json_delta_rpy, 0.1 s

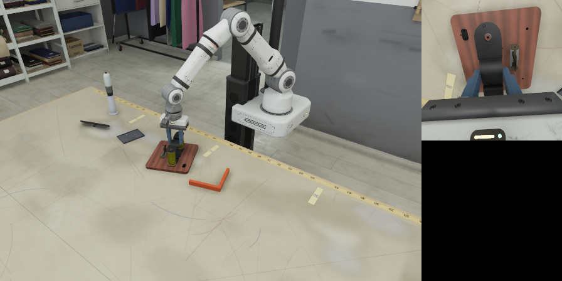R -137 -528 92, -2 1 -100, -88 -47 1, 39. Base. Camera 692 -1303 844, -53 64 -55, 77 63 0

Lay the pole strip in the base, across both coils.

{"arm": {"grip": 0.47}}
